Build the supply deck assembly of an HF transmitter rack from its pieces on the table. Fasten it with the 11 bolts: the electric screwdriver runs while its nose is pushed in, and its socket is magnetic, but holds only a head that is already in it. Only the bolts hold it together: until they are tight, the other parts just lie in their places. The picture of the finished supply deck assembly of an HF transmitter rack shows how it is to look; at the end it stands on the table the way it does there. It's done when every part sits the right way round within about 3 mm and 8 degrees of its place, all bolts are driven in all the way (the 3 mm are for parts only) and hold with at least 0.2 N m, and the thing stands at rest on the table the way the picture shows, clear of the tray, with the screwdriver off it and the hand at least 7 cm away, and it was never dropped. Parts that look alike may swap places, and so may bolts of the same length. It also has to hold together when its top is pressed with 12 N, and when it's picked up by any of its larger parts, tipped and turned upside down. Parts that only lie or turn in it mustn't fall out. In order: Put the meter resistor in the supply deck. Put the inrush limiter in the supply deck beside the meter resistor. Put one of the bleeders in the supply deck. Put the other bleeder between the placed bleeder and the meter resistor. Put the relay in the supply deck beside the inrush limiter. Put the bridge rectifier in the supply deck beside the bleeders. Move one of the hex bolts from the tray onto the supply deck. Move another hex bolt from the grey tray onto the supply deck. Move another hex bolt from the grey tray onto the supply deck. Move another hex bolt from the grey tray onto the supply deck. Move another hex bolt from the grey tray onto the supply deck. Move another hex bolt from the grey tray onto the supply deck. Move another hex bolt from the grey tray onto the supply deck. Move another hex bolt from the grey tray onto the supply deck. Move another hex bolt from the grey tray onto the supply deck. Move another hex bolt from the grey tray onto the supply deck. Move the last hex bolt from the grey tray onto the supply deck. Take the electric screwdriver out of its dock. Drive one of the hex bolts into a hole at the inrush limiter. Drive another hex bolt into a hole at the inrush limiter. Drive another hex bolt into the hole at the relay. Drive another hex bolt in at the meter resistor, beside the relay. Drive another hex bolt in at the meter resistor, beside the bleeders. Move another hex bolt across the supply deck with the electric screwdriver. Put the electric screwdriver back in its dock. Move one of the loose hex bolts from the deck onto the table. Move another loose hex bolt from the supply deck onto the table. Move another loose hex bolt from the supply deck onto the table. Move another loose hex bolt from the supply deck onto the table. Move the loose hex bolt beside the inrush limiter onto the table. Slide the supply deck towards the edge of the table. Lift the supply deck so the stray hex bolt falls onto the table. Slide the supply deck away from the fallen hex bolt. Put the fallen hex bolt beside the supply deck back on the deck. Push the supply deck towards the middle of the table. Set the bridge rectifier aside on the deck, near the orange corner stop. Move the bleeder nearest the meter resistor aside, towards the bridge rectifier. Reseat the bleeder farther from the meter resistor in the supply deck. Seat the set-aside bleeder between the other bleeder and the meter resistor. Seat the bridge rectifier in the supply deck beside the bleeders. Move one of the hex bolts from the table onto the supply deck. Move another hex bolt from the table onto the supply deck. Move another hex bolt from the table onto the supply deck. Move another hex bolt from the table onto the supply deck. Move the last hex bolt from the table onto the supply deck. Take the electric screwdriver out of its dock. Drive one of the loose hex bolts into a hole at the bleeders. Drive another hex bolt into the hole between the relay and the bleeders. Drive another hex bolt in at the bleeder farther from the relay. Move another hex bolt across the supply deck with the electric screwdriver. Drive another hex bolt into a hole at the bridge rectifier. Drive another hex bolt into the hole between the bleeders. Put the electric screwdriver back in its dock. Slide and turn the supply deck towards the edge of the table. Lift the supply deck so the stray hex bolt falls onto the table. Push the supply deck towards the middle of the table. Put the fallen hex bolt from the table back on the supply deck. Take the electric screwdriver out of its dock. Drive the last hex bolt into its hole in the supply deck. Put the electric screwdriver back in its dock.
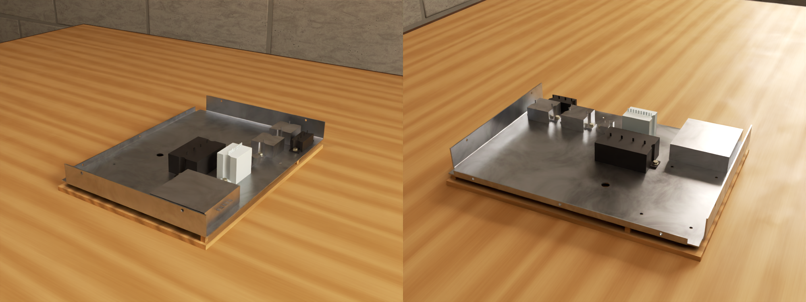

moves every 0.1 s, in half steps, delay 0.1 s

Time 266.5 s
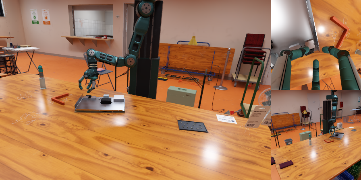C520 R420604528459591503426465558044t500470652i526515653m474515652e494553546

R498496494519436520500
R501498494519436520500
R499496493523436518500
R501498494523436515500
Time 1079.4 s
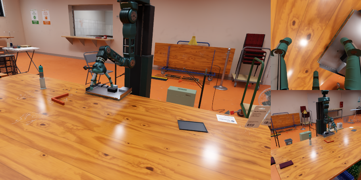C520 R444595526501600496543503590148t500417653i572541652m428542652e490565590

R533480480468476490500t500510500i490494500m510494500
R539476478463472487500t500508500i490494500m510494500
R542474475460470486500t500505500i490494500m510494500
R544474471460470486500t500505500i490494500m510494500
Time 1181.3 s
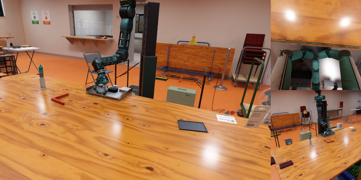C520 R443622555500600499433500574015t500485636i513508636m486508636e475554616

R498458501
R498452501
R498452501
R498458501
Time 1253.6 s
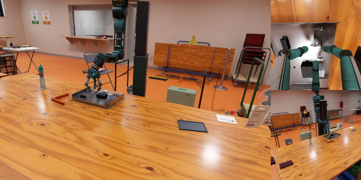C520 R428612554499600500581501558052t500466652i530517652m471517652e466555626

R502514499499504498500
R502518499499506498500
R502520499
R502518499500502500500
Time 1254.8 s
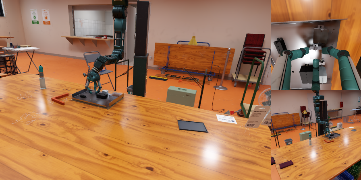C520 R428618553500600500583500556033t500472651i522513650m482510649e466555625

R500500500500498500500t500510497i489494496m505497498
R500500500500496500500
Rm504498499
R500500503
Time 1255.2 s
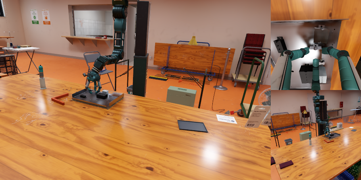C520 R428618553500600500581500558031t500473651i522513651m484509648e466555625

hold
hold
hold
hold
hold
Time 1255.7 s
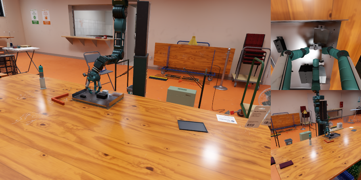C520 R428618554500600500581500558031t500473651i522513651m484509649e466555625

hold
Ri490493496
R500498500i490493496
R499494498i490493496
R499488498i490493496
R499480498i490493496
R499470498i490493496
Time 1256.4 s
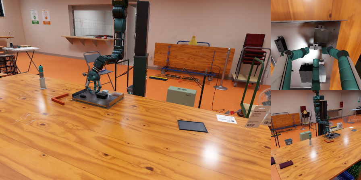C520 R428616553500600500581500558031t500473651i522513651m484509649e466555625

R496462495i490493496
R490460482500498500500i490493496
R487464472i490493496m504498498
R485472466i490493496
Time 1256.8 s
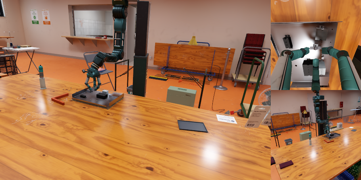C520 R427609552500600500581500559031t500473651i522513651m484509649e465555624

R483482467i490493496
R484490472i490493496
R491496479500498500500i490493495
R497498490i490492495
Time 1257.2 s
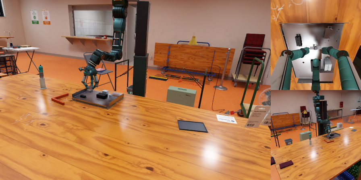C520 R424605545500600500581500559031t500473651i522513651m484509649e463554617

Ri490492495
Ri490492496
Ri490492496
Ri490492496
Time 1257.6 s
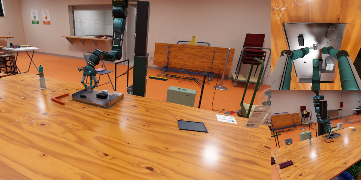C520 R423605544500600500580500560031t500473651i522513651m484509649e462554615

Ri490492495
Ri490492495
Ri490492495
Ri490492495
R500504500i490492495
R500510500i490492495
R500518500i490492495
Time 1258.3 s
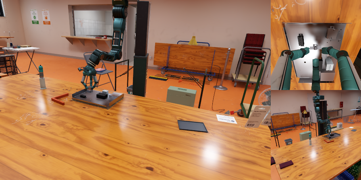C520 R423605544500600500580500560031t500473651i522513651m484509649e462554616

R500526500i490492495
R500532500i490492495
R500534500i490492495
R500532500i490492495
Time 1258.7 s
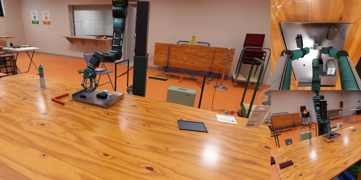C520 R423610544500600500580500560031t500473651i522513651m484509649e462554616

R498526501i490492495
R498520501i491492495
R498514501i491491495
R500508500i491491495
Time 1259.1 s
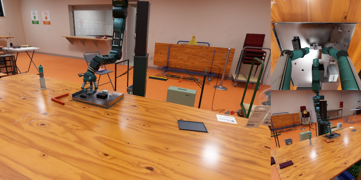C520 R423616544500600500580500560031t500473651i522513651m484509649e462554616

R500504500i491491495
Ri491491495
Ri491491495
Ri491491496
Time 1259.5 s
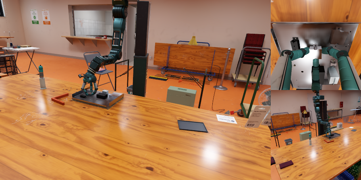C520 R423618544500600500580500560031t500473651i522513651m484509649e462553615

Ri491491496
Ri491491495
Ri491491495
Rt500508497i492493496m503498499
Rt500503499i497497499m501499500
Rt500499500i501500500m499500500
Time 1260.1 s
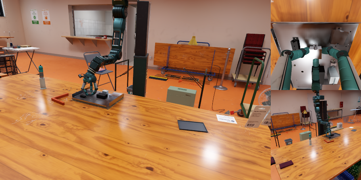C520 R423618544500600500580500560031t500473651i522513651m484509649e462554615

Rt500499500
Rt500501500
Rt500500499m499500500
R498498501t500497500i502501500m497502500
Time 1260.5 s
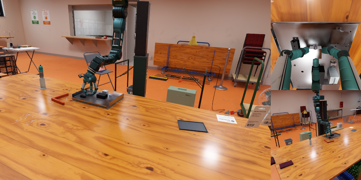C520 R423618544500600500580500560034t500471652i524514652m484509649e462554615

Ri503502500
R497498503i503502500m495503501
R498496504m493504502
R498492504i502501501m493504503
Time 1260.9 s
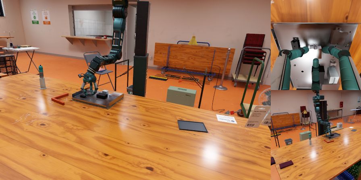C520 R423617544500600500580500560040t500468652i526515652m480511649e462554616

R501484502m494503502
R503474500
R504464499
R504462499t500499501
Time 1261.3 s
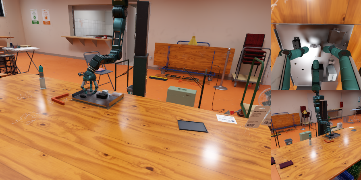C520 R423614545500600500580500560047t500468652i528516653m473515652e462554616

R503468497
R502478499m499501501
R499488498
hold
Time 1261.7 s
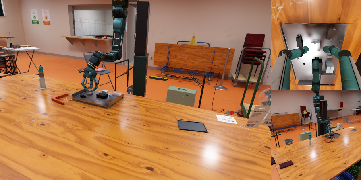C520 R423607544500600500580500560048t500467653i528516653m472516652e462554616

R500500500
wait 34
R498500501t500499500i502501500m499501500
R495502512500504500500t500497500i503502500m497502500
R490504529500506500500
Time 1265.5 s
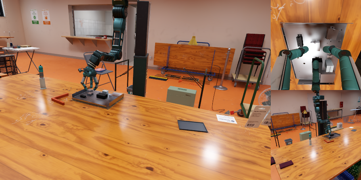C520 R423607544500600500580500560049t500467653i528516653m471517653e462554616

R482508554500510500500
R478510573501514502500
R479508569501514502500
R486502548500510500500
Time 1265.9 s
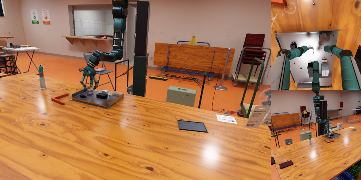C520 R420608554500600500584500554055t500464653i531518653m469518653e464555623

R492500525500506500500
hold
hold
hold
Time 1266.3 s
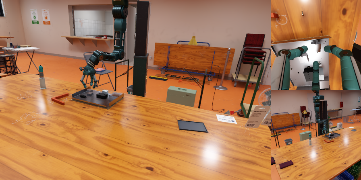C520 R418609561500600500587500550056t500464653i531518653m468518653e466555627

hold
hold
hold
hold
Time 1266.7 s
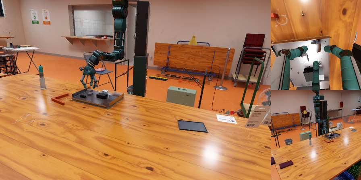C520 R418609561499600500587500550056t500464653i531518653m468518653e466555627

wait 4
R500502500
R502510499
R504518499500502500500
R503516500
hold
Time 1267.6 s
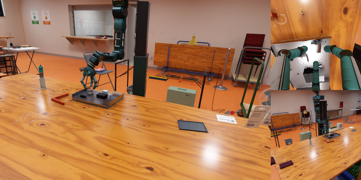C520 R418611561499600500587500549056t500464653i531518653m468518653e466555627

hold
hold
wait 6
R500504500500502500500
R499510498
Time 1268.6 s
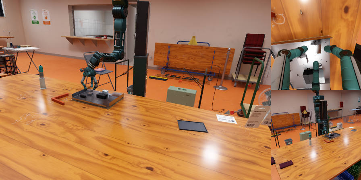C520 R418612561499600500587500549056t500464653i531518653m468518653e466555627

R499516498500504500500
R499518498
R500520500500504500500
R502516499
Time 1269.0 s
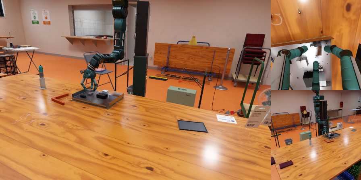C520 R418615561500600500588500547056t500464653i531518653m468518653e466555627

R502510499t500501500i499499500m501499500
R499504498t500502499i498499499m503498499
R498502501500498500500t500506499i493496498m507496498
Rt500509498i489494497m511494497
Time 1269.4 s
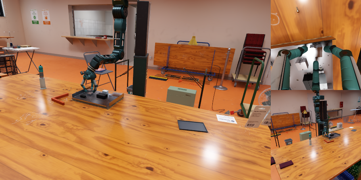C520 R418617561500600500589500546052t500466652i530517652m470517652e466555626

R501502502500498500500t500511497i487492496m513493496
R500502500500496500500i491495497m509495497
R500500500t500508497i491495496m507496497
R500500500500498500500t500508498i491495497
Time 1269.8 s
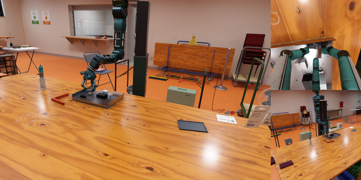C520 R418617561500600501588500548032t500472651i522513650m483510648e466555627

R500500500500498500500t500509498i490494497m504498499
R500500500500496500500
Rt500509497i489494496
R500500500
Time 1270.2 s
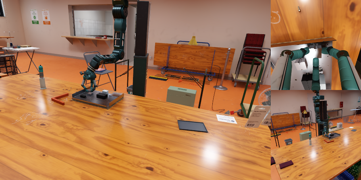C520 R418617561500600500587500550030t500473652i522513651m486508648e466555627

hold
hold
hold
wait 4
R497498500
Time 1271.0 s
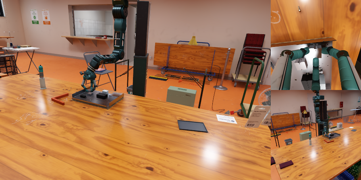C520 R418617561500600501587500550030t500473651i522513651m486508648e466555627

R497494500
R499488498
R500478500
R502468499
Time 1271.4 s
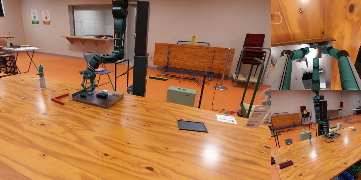C520 R418616561500600501587500550030t500473652i522513651m486508648e466555627

R501464502500496500500
R501464502500492500500
R500468503500490500500
R501474504500488500500
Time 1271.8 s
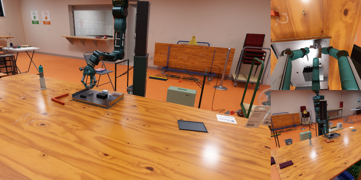C520 R418608561499600500585501553030t500473652i522513651m486508648e466555627

R499482506502488499500i490493495
R501490504502490499500i490493495
R500494503500494500500i490493496
R501498502i490493496
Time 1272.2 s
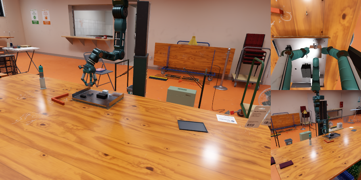C520 R418605562500600501580500559030t500473652i522513651m486508648e466555628

Ri490493496
Ri490493495
Ri490493495
Ri490493495
Ri490493496
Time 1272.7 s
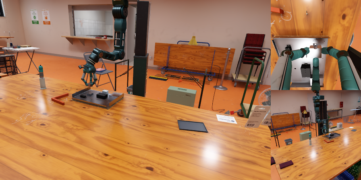C520 R418605562500600500580500560030t500473652i522513651m486508648e467555628

Ri490493496
Ri490493496
Ri490493495
Ri490493495
Ri490492495
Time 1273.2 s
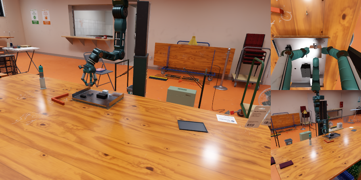C520 R418605562500600500580500560030t500473652i522513651m486508648e467555628

Ri490493496
Ri490493496
R500506500i490493496
R498512501i490492495
R500520503i490492495
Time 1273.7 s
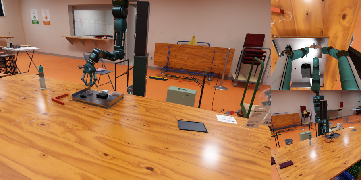C520 R418605562500600500580500560030t500473652i522513651m486508648e467555628

R501528504i490492495
R501534504i490492495
R498534504i490492495
R498528501i490492495m502498499
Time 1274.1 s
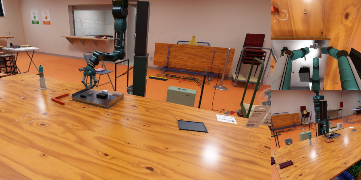C520 R418611562500600501580500560030t500473652i522513651m486508648e467555629

R500520500i490492495
R500512500i490492495
R500508500i490492495
Ri490492495
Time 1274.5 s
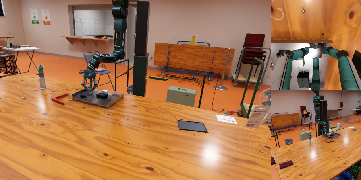C520 R418615563500600501580500560029t500473652i522513651m486508648e467555629

Ri490492495
Ri490492495
Ri490492495
Ri490492495
Ri490492495
Ri491492495
Ri491492495
Ri491492495
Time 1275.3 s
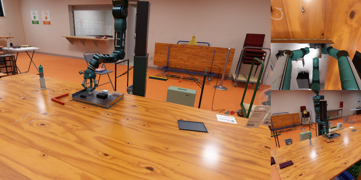C520 R418616563500600500580500560029t500473652i522513651m486508648e467555629

Ri491492496m502498499
R500504500i491492496
R502506499i491492496
R502506499i491491495
R502504499i491491495
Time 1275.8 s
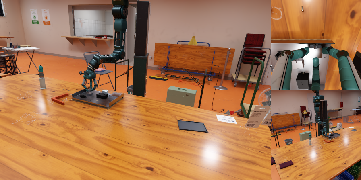C520 R418617562500600500580500560029t500473652i522513651m486508648e467555629

R504502499i491491496
R506500501i491491496
R504502505i491491496
R499502506i491491495
